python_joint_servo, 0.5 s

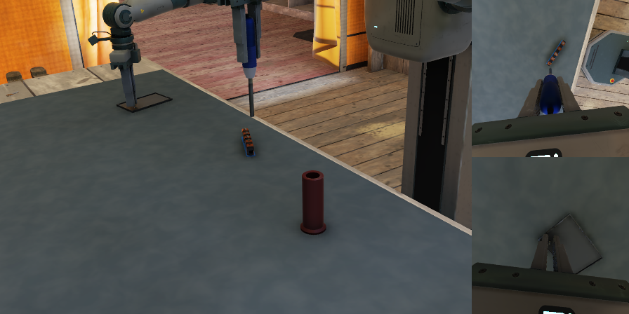R joints 88 42 -95 56 -88 84 51, 747 -457 28, 0 0 -100, -61 -79 0, 11. L joints 104 20 -85 87 -77 100 -3, 627 55 249, 0 -1 -100, -95 -31 0, 33. Torso joints 584. Base. Camera 1254 1118 573, -43 -80 -42, -86 50 -6
right.servo_j([1.537, 0.738, -1.660, 0.978, -1.531, 1.460, 0.898])
right.gripper.move(0.011)
left.servo_j([1.819, 0.345, -1.485, 1.514, -1.346, 1.743, -0.057])
left.gripper.move(0.033)
torso.move(0.584)
base.move(0.000, 0.000, 0.000)

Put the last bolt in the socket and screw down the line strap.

right.servo_j([1.521, 0.733, -1.661, 0.966, -1.532, 1.446, 0.900])
left.servo_j([1.819, 0.344, -1.485, 1.511, -1.346, 1.744, -0.059])
left.gripper.move(0.023)
